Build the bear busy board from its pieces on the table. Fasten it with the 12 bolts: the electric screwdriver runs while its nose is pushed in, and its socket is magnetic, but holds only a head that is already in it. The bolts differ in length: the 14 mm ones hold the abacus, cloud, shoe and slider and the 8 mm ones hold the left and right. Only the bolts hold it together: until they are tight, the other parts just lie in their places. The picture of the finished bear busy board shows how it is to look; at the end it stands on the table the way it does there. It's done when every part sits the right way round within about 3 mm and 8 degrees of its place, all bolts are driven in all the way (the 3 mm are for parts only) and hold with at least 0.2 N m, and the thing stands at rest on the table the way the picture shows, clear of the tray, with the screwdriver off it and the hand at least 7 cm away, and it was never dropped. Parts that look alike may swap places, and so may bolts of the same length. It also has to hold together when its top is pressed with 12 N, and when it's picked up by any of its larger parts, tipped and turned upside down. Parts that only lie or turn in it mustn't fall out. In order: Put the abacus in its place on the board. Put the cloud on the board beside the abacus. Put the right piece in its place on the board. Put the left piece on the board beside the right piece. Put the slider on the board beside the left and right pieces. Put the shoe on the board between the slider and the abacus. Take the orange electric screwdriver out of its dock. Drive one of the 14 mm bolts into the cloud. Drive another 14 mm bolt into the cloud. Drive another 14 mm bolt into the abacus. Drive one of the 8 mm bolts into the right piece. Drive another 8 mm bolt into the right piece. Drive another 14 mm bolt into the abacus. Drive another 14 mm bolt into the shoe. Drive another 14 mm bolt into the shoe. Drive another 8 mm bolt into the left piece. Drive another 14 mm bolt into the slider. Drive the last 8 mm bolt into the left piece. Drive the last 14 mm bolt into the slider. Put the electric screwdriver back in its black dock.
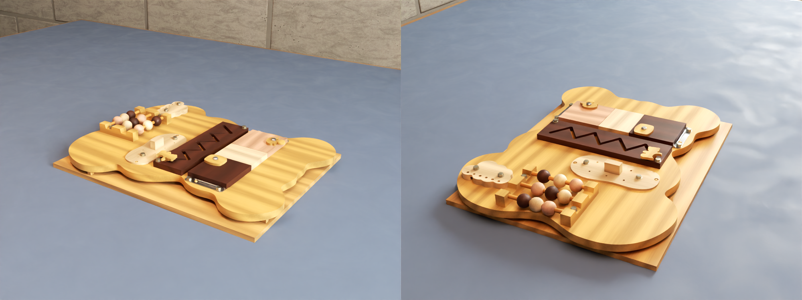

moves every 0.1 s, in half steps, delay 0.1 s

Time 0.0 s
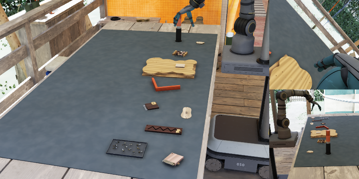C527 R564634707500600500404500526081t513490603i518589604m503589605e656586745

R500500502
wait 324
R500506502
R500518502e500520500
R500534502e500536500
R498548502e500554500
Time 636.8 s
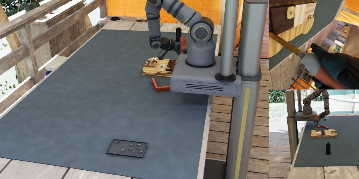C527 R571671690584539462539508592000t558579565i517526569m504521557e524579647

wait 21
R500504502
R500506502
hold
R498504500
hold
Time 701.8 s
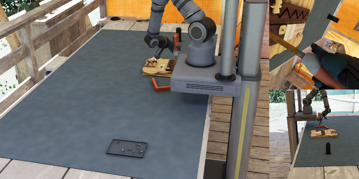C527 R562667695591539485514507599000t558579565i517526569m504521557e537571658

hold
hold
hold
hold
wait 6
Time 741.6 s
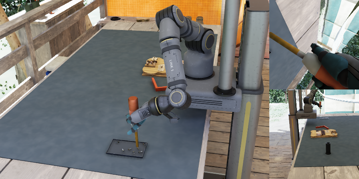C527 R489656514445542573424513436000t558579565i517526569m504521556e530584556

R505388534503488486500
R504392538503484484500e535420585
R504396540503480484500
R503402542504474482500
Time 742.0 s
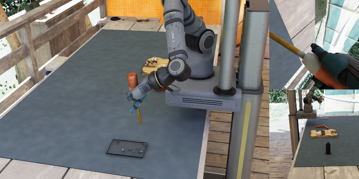C527 R490637519442544569432520430000t558579565i517526569m504521556e535568570

R506412540504470480500
R507424536505466478500
R504438529505464478500
R501452523507464479500
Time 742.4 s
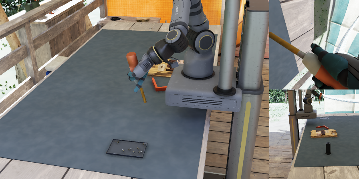C527 R490623526436550558450530419000t558579565i517526569m504521556e550556586

R501464515507462479500
R498476508507462479500
R496486501507462479500
R493500496509464479500
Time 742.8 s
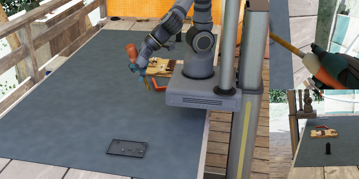C527 R490617527430556545475539411000t558579565i517526569m504521556e566553592

R490514490511466478500
R489530485513468476500
R485548483516470473500
R481564482517474469500
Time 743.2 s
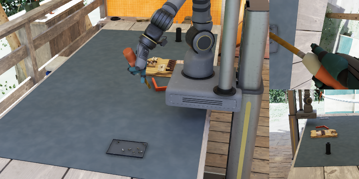C527 R489621525430563534500547412000t558579565i517526569m504521556e563553592

R478580479517478467500
R474594478517484467500
R472604478517490467500
R471612482515496466500
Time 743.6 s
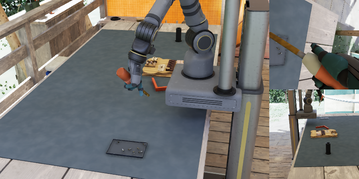C527 R485636520440572534521555419000t558579565i517526569m504521556e545557588

R472614486515500468500
R473616490512504474500
R475616493511506478500
R477616493508508481500
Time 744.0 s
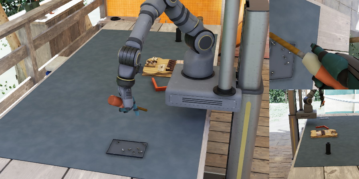C527 R480658518454579542531558425000t558579565i517526569m504521556e526569580

R478616495508510483500
R478616497508510483500
R478618499507512485500
R476618499507512485500
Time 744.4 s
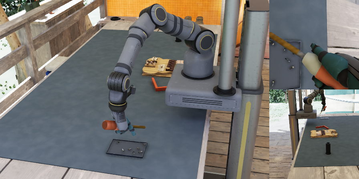C527 R476680517466580549533559426000t558579565i517526569m504521556e515585572

R480600500507512487500
R487558501
R496520501
hold
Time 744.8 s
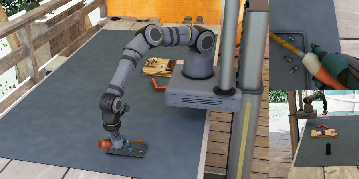C527 R473696517475580555533560427000t558579565i517526569m504521556e511603566

hold
hold
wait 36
R499504506498502500500
R493518513498504502500
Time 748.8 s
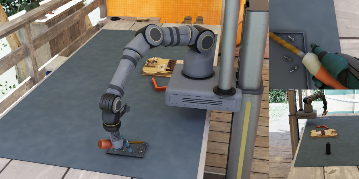C527 R473696517475580554533560427000t558579565i517526569m504521556e511603566

R492526517500506502500
R495522513500504500500
R501512506
hold
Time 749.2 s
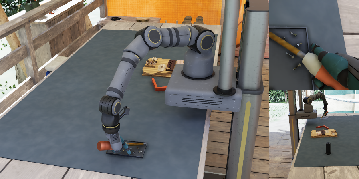C527 R472700519476580555530560426000t558579565i517526569m504521556e510605566

hold
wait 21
R502498502
R503498505
R505498505
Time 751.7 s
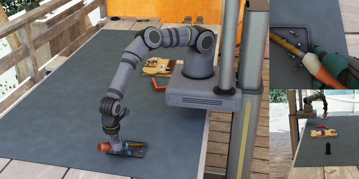C527 R473701519476580555531560426000t558579565i517526569m504521556e510605566

R505498505
R505498505
R505496505
R503496505496498499500
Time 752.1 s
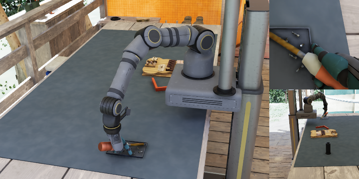C527 R473701520476580555531560426000t558579565i517526568m504521556e510604567

R503498503493496496500
R504500501487494493500
R504502499482492488500
R505502497478490487500
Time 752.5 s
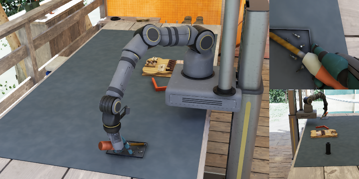C527 R474701520478583550534555424000t557579565i517526568m504521556e509604569

R505502497477488485500
R503500497477488485500
R503500497477488485500
R503500497477488485500
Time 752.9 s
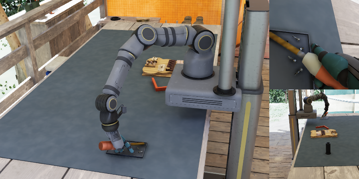C527 R474702519483591537544541420000t557579565i517526568m504521556e506606575

R503500497476488487500
R503500495477490485500
R503500495477490485500
R503500495475490484500
